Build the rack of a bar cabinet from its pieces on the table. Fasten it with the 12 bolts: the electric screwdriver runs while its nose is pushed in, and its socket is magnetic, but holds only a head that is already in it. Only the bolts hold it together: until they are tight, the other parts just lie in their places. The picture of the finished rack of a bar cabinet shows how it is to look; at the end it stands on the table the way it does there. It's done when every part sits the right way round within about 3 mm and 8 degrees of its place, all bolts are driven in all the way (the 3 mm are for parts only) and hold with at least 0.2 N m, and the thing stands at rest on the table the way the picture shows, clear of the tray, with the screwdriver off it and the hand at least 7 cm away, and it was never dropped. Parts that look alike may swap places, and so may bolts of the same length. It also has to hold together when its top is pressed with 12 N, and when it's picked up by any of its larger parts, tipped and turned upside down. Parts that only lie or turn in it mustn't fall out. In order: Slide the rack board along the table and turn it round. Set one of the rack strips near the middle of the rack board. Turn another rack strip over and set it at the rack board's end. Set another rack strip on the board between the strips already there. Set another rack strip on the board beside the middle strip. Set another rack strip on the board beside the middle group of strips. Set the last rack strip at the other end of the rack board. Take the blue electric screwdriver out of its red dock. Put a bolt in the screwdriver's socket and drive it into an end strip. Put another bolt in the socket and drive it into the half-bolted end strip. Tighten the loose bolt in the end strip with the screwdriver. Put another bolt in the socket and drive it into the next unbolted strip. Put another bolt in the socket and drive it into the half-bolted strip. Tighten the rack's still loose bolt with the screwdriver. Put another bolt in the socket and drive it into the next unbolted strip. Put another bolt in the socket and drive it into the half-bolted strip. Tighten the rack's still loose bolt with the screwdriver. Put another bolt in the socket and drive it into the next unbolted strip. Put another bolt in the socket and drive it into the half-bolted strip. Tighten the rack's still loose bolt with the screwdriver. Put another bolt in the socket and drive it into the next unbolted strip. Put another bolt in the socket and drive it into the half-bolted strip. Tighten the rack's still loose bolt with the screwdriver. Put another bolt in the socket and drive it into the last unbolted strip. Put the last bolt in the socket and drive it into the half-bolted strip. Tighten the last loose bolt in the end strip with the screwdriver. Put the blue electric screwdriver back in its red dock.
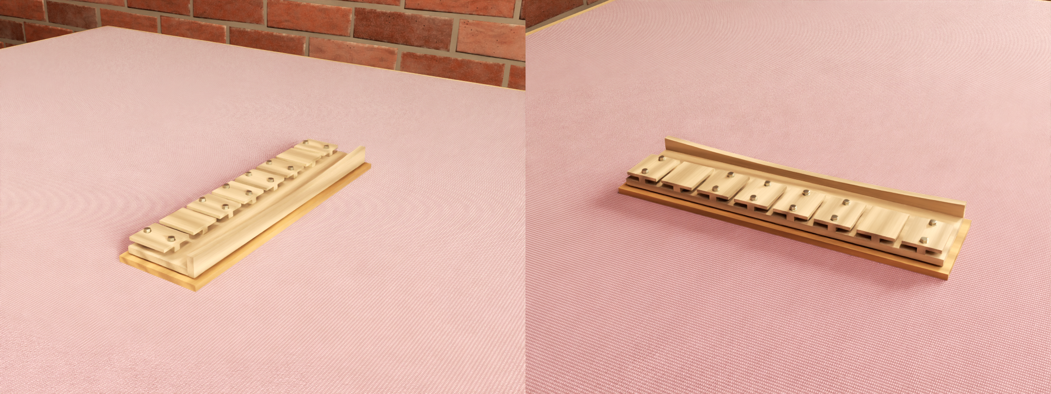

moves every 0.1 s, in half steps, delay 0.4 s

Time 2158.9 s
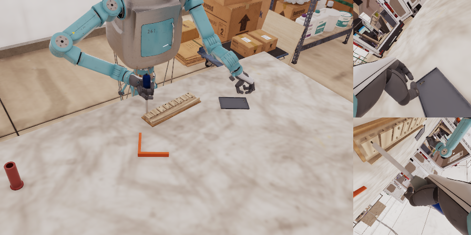C540 R486722553526502404596497526000t536563603i519535571m505534571e386686592 L606753610500600500401500488000t518464606i518441608m506457574e566719677

R500508500
hold
hold
hold
hold
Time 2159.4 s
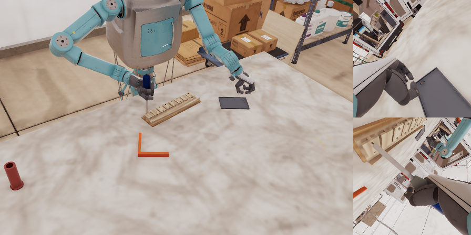C540 R486723553526502404596497526000t536563603i520535571m505534571e386685591 L606753610500600500401500488000t518464606i518441608m506457574e565719677

hold
hold
hold
R499506502i502511484
hold
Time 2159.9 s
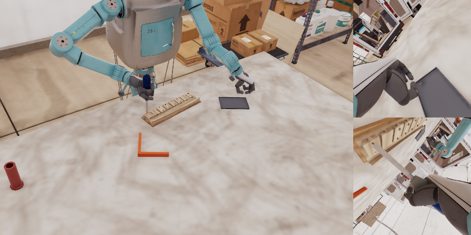C540 R486723553527502404596497527000t536563603i520535571m505534571e386685591 L606753610500600500401500488000t518464606i518441608m506457574e565719678

R499502502
R499500502
R499500502
hold
hold
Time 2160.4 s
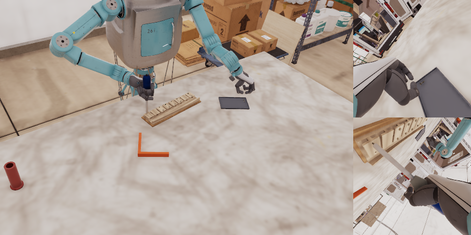C540 R486723553527502404596497527000t536563603i520535571m505534571e386685591 L606753610500600500401500488000t518464606i518441608m506457574e565719678

hold
hold
hold
hold
hold
Rm500510486
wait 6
R502500501501500503500
R503500502500500504500
R507500504499500506500
R513500505497500510500
R519500506496500516500
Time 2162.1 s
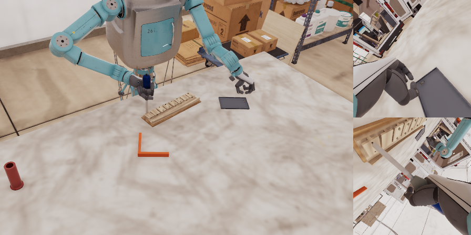C540 R486723553527502404596497526000t536563603i520535571m505534571e386685592 L606753610500600500401500488000t518464606i518441608m506457574e565719678

R526500507495500522500
R528500507495500525500m501510487
R530502508494500527500
R532502509493500528500
R534504509492500530500
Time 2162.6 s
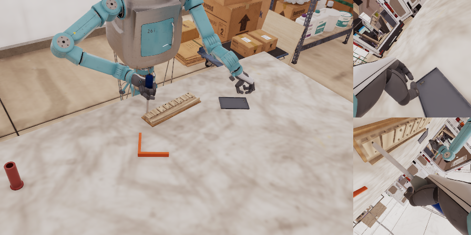C540 R488722554526502404596506526000t536563603i520535571m505534571e388686590 L606753610500600500401500488000t518464606i518441608m506457574e565719678

R534506509493500528500
R529508509494500527500m500510487
R523506508496500523500i501511484
R518502505497500517500
R510498503
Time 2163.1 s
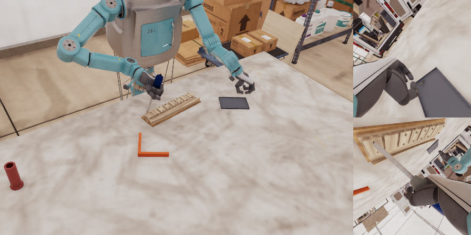C540 R497723556526501403592531525000t536563603i520535571m506534571e396688586 L606753610500600500401500488000t518464606i518441608m506457574e565719678

R500492500503500499500m500510487
R488486498505500491500
R478484495505500482500
R473484494507500474500
R470484492509500471500
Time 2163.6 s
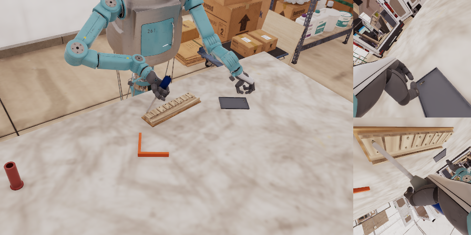C540 R502725557526501403585547523000t536563603i519535571m506534571e404689582 L606753610500600500401500488000t518464606i518441608m506457574e565719678

R465486490510500469500
R462490490509500468500i502511484
R462492490509500468500
R465494492508500473500
R472496493508500477500
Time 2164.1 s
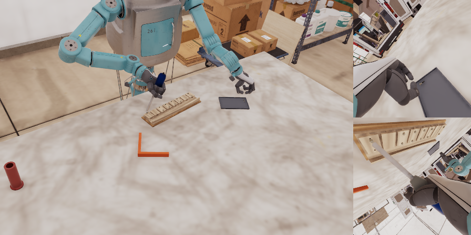C540 R497721556526502403592531525000t536563603i519535571m506534571e396687586 L606753610500600500401500488000t518464606i518441608m506457574e565719678

R480498496505500482500
R487498495504500489500
R493498496504500493500
Rm500510487
R500500500500500500500
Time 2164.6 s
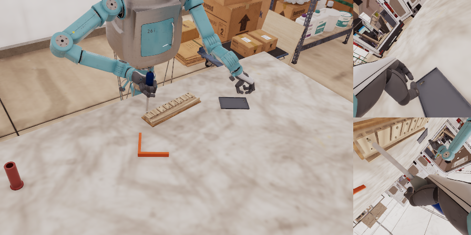C540 R488719554526502404596504526000t536563603i519535571m506534571e386685592 L606753610500600500401500488000t518464606i518441608m506457574e565719678

hold
hold
hold
Ri503511484
hold
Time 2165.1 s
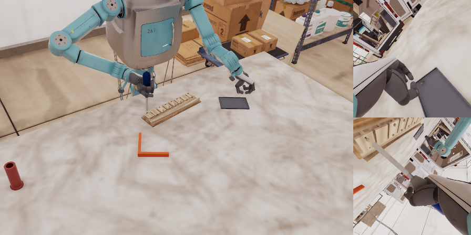C540 R486719553527502404596497527000t536563603i519535571m505534571e385684592 L606753610500600500401500488000t518464606i518441608m506457574e565719678

hold
hold
hold
hold
hold
Ri502511484
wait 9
Ri501511484
hold
hold
hold
hold
hold
hold
Ri502511484
hold
hold
hold
hold
hold
hold
hold
hold
Ri503511485
hold
hold
hold
hold
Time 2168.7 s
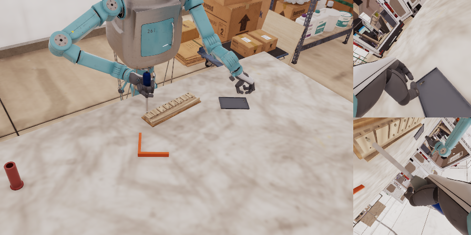C540 R486719553527501404596497527000t536563603i519535571m505534571e385684592 L606753610500600500401500488000t518464606i518441608m506457574e565719678

hold
hold
Ri502511484
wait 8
Ri501511484
hold
hold
hold
hold
hold
hold
Ri502511484
hold
hold
hold
Rm500510486
hold
hold
hold
hold
Ri503511484
hold
hold
hold
hold
hold
hold
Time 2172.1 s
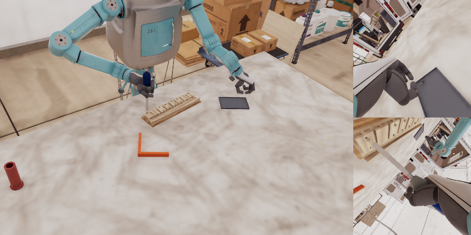C540 R486719553527501404596497527000t536563603i520535571m505534571e385684592 L606753610500600500401500488000t518464606i518441608m506457574e565719678

hold
Ri502511484
hold
hold
Rm500510487
hold
hold
hold
hold
hold
hold
hold
Ri501511485
hold
hold
hold
hold
hold
hold
Ri502511484
hold
hold
hold
hold
hold
hold
hold
hold
Ri503511484
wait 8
Ri502511485 L500502500
L503508499
L504516497
L506526494500498500500
L508532490
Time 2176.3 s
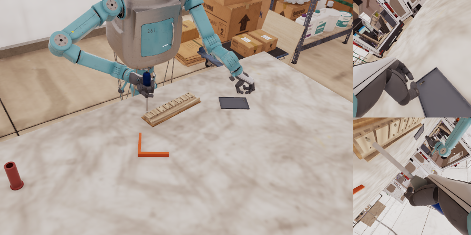C540 R486719553527501404596497527000t536563603i520535571m505534571e385684592 L606753610500600500401500488000t518464606i518441608m506457574e565719678

L508532490
L506530494
L502522497
Ri501511484 L501514498
L501510498
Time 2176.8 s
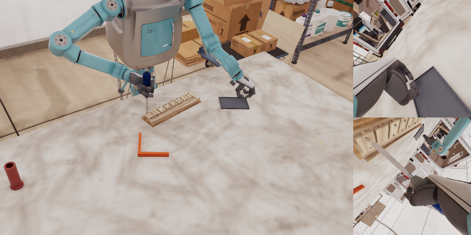C540 R486719553527501404596497527000t536563603i520535571m505534571e385684592 L607759608500600501401500487000t518464606i518441608m506457574e565719676

L498506499
L494506499
L489506499
L487506499
L486506501i499500501
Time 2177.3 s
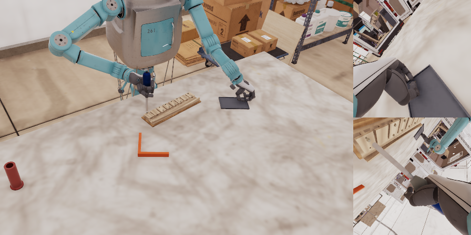C540 R486719553527501404596497527000t536563603i519535571m505534571e385684592 L608763608500600500401500487000t518464606i519442607m506457574e564718675

Ri502511484 L488504500
L488504500
L488504500i500501501
L488506500
L491506500
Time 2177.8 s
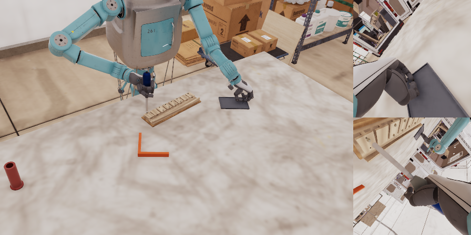C540 R486719553527501404596497527000t536563603i519535571m505534571e385684592 L605764607500600500401500487000t518464606i518442608m506457574e563719676

L491506500
L493506501
hold
Ri503511484
hold
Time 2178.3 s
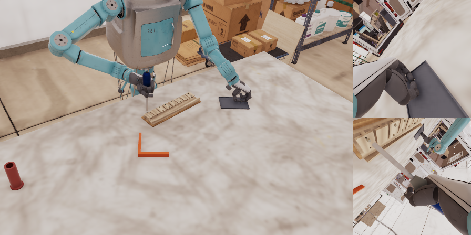C540 R486719553527501404596497527000t536563603i519535571m505534571e385684592 L603764607500600500401500487000t518464606i518442608m506457574e561720675

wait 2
Li500499500
hold
Lt500496500i500505500
Li500504500
Li500504500
Ri502511485 Lt500497500i500504500
Lt500497500
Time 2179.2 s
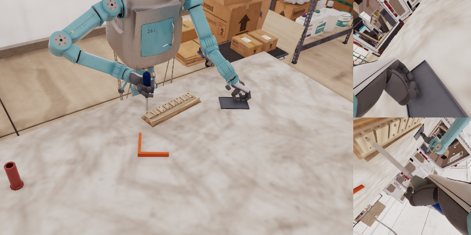C540 R486719553527501404596497527000t536563603i520535571m505534571e385684592 L603764607500600500401500487000t518464606i518442607m506457574e561720676

Lt500499500i500501501
Lt500499498i500501499m500500499
Lt500498498i500502498m500500497
hold
Li501503499m500500497
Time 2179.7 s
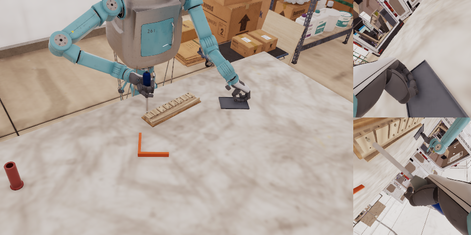C540 R486719553527501404596497527000t536563603i520535571m505534571e385684592 L603764607500600500401500487000t518460607i519447608m506457574e561720676

Lm500500497
Ri501511484 Lm500500497
Li500503499m500500497
Li500502499m500500497
L499500502m500499498
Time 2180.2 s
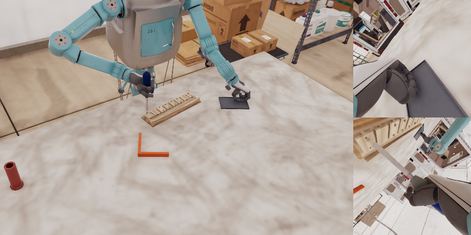C540 R486719553527501404596497527000t536563603i520535571m505534571e385684592 L603764607500600500401500487000t517460605i519447607m507457571e561720675

Rm501510487 L499496502t501499500m500499500
L500490500m500500501
L500484500
L500482500i500501500m500500502
Ri502511484m500510487 L500486500t500499500
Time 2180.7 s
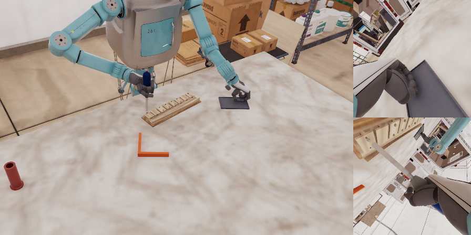C540 R486719553527501404596497527000t536563603i519535571m505534571e385684592 L602764607500600500401500487000t517460606i519447607m507456567e561720676

hold
L500498500500498500500
hold
Lm500500501
hold
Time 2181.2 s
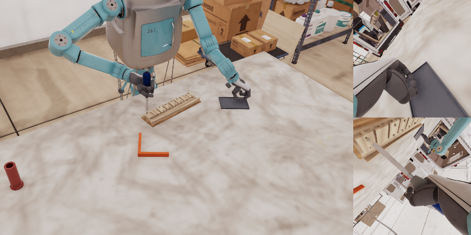C540 R486719553527501404596497527000t536563603i519535571m506534571e385684592 L602761607500600500401500487000t518460606i519447608m507456568e562720675

hold
hold
hold
hold
hold
Ri503511485
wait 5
Ri502511484
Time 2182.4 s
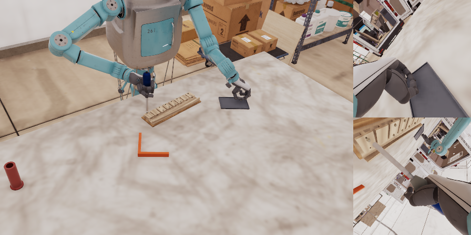C540 R486719553527501404596497527000t536563603i520535571m506534571e385684592 L602761607500600500401500487000t518460606i519447608m507456570e561719675

hold
Rm499510487
hold
hold
hold
Ri502511484m500510487
hold
Li500502499
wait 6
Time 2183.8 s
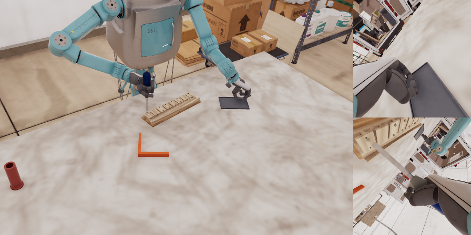C540 R486719553527501404596497527000t536563603i519535571m506534571e385684592 L602761607500600500401500487000t518460606i519447608m507456570e561719675

Ri501511484m501510487
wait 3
Rm500510487
hold
L498498503499502502500
Ri502511484 L494492510496504503500
L487488523493506501500
L478488536491506500500e505530553
L467494548491500500500
L460500556496492500500
L458508555503484499500
L465516547509478500500
L475522532511480501500
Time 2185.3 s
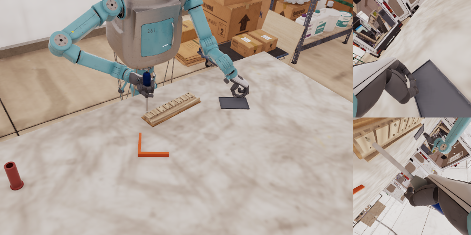C540 R486719553527501404596497527000t536563603i519535571m506534571e385684592 L599759611499600496400499490000t518460606i519447608m507456570e562724682

L488524518509486500500
L493522508506492501500
L498516503
L500510500
Ri503511484 L500506500
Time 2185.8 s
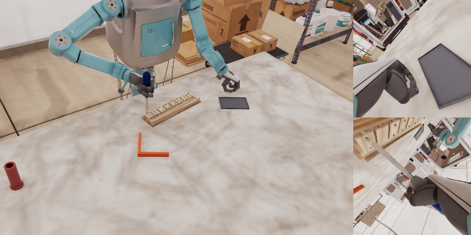C540 R486719553527501404596497527000t536563603i519535571m506534571e385684592 L590761624500600497403499477000t518460606i519447608m507456570e557730690

hold
Lt499500500
hold
hold
hold
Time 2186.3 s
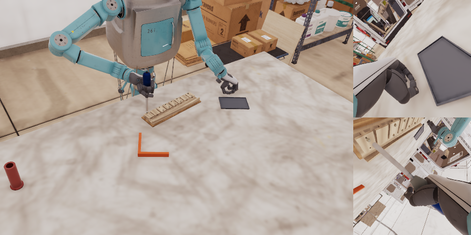C540 R486719553527501404596497527000t536563603i520535571m506534571e385684592 L589765625500600500404500473000t518460606i519447608m507456570e555730689

hold
Ri502511484
hold
hold
Lt500499500
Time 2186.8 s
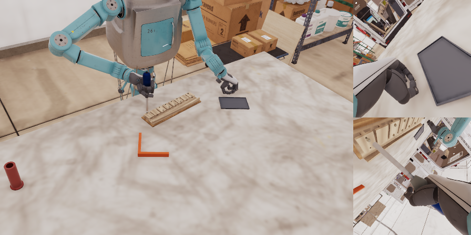C540 R486719553527501404596497527000t536563603i520535571m506534571e385684592 L589765625499600500404500474000t517460606i519447608m507456570e555730689

hold
Rm499510487
hold
hold
hold
Ri501511484m500510487
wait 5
Rm501510487
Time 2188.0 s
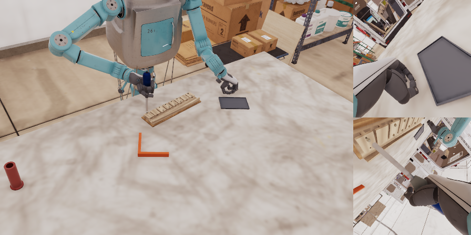C540 R486719553527501404596497527000t536563603i519535571m506534571e385684592 L589765625499600500404499474000t518460606i519447608m507456570e555730689

Ri502511485
hold
hold
hold
hold
hold
Ri502511484
hold
hold
Rm500510487
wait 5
Ri503511485
Li500501499
Li500501500
L500502500t500501500i500499500
Lt500502500i500498500
Lt500503500i500497500
Ri502511484 Lt500503500i499497500
Li499497501
Rm499510487 Lt500501500i499497501
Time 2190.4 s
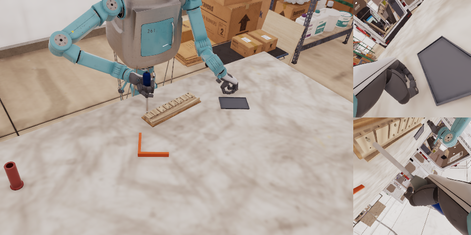C540 R486719553527501404596497527000t536563603i520535571m506534571e385684592 L589765625499600500404500474000t518461606i519447607m507456570e555730689

hold
Li499497501
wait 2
Ri502511484m500510487 L500498500
L499494502
L500488500500502500500
L500482500502510501500m500500502
L501478498506520501500
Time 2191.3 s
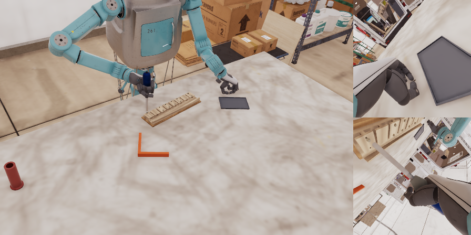C540 R486719553527501404596497527000t536563603i520535571m505534571e385684592 L589765625500600500404500474000t517464606i519443607m507456570e555730689

L501478498510536503500m500500502
L502482497513552505500m500500502e538492519
Rm501510487 L502486497518564505500
Ri501511484 L502490497519570503500m500500502
L499492497519574503500
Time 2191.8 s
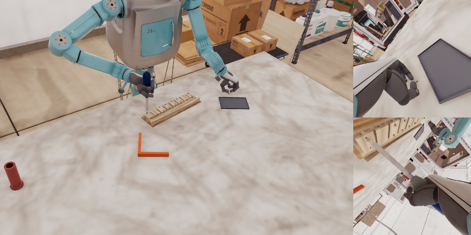C540 R486719553527501404596497527000t536563603i520535571m505534571e385684592 L589762625499600502402500481000t517464606i518441608m507456571e557730690

L497492496520574502500
L497492496520574502500
L497492496521574500500e544476520
L497492496521574500500
Rm500510487 L499492497520574502500
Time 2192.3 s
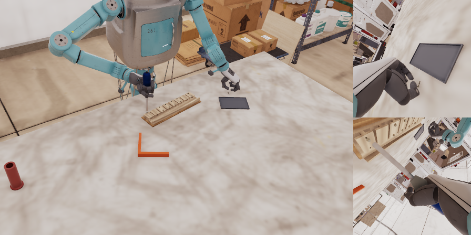C540 R486719553527501404596497527000t536563603i519535571m506534571e385684592 L590758624502598518407495537000t517464606i518441608m507456574e567728696

L499492497519574503500
Ri502511484 L498492499519574503500
L498492499518574505500
L498492499517574507500
L500492500515574510500
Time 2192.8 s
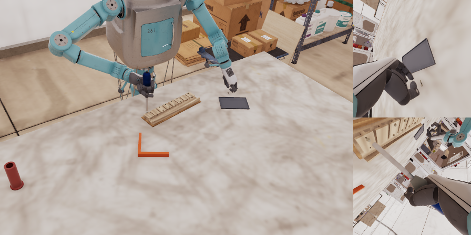C540 R486719553527501404596497527000t536563603i519535571m506534571e385684592 L590756624518594530452482586000t517464606i518441608m507456574e578722701

L503490499515574515500
L503492499512572520500
L504494500509572525500
L507498499506570531500
L508502498501568535500
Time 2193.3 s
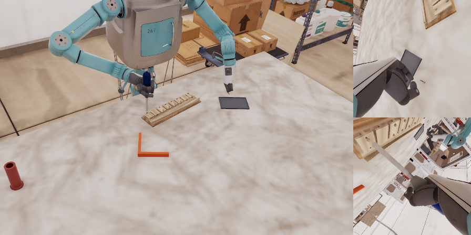C540 R486719553527501404596497527000t536563603i519535571m506534571e385684592 L590754623534590526517467593000t517464606i518441608m507456574e586714702

L506504497496564537500
L508504498491556536500
L505504498490544531500
L505504498492532523500
Ri503511484 L503504499495520513500
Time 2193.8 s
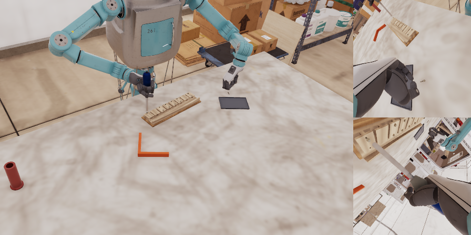C540 R486719553527501404596497527000t536563603i519535571m506534571e385684592 L591753622523596512577474559000t517464606i518441608m507456574e590707697

L502502501499510506500
hold
Rm499510487 L500500500500500500500
hold
hold
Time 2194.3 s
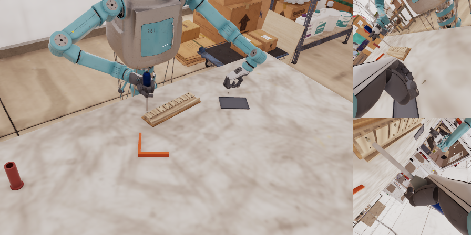C540 R486719553527501404596497527000t536563603i520535571m506534571e385684592 L592754621501600500596499528000t517464606i518441608m507456574e588704689

hold
Ri502511484
hold
hold
Rm500510487
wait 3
Rm501510487
hold
hold
Ri501511485
L499504502500498500500
L496510503500496500500
L495520504500494500500
L494528506500492500500
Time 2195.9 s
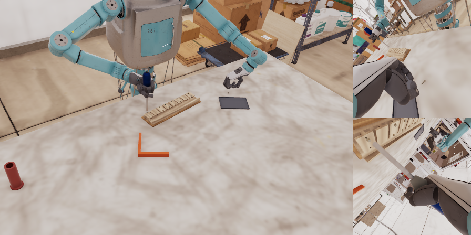C540 R486719553527501404596497527000t536563603i520535571m506534571e385684592 L592754621500600500596500526000t517464606i518441608m507456574e588704688

Rm500510486 L494532506500490500500
L494534506500490500500
L498528503500492500500
Ri502511484 L499522502
L500514500
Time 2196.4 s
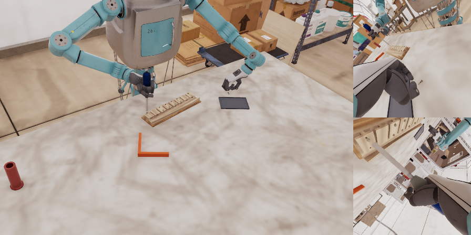C540 R486719553527501404596497527000t536563603i519535571m506534571e385684592 L590759622500600500595500531000t517464606i518441608m507456574e588706690

Rm500510487 L500510500
L500506500
L500504500
hold
L500504500
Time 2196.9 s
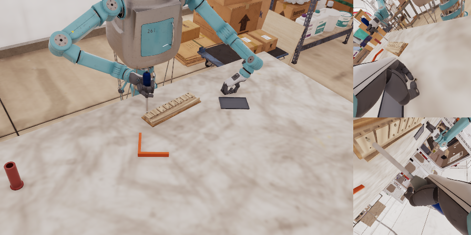C540 R486719553527501404596497527000t536563603i519535571m506534571e385684592 L590765623500600500593500536000t517464606i518441608m507456574e586709692

Li500500501
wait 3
Lt500501500
Lt500496500i500504501
Ri503511484
Li500505500
Lt500497500i501505500
R500498500 Lt500497500
Lt500501500i500501500
L503506504t500499498i500502498m500500499
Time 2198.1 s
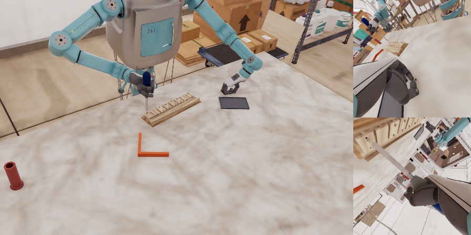C540 R486719553527501404596497527000t536563603i520535571m506534571e385684592 L590765623500600500593500536000t517461606i519444608m507456574e586709691

Lm500500497
Ri502511484 Lt501497498i501503499
Lm500500497
Rm499510486 L501504503m500500497
Lm500500497
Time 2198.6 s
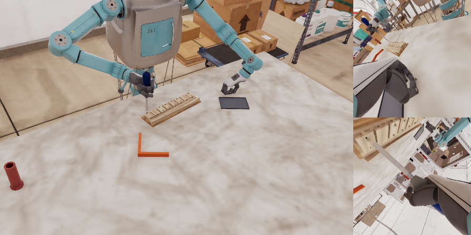C540 R486719553527501404596497527000t536563603i520535571m506534571e385684592 L590765623500600500593500536000t517460606i519447608m507456574e586709691

Lm500500497
Lm500500497
Lt500498499i500502499
L501502503
Rm500510487 L502498501t500499500i500501500
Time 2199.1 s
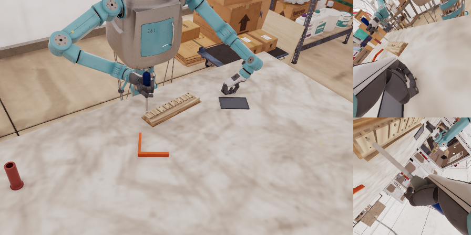C540 R486719553527501404596497527000t536563603i520535571m505534571e385684592 L590765623500600500593500536000t518460606i520447607m507456569e586709691

Ri501511485 L502492501m500500501
L500486500m500500502
L500484500
L500486500m500500502
Rm501510487 L500490500
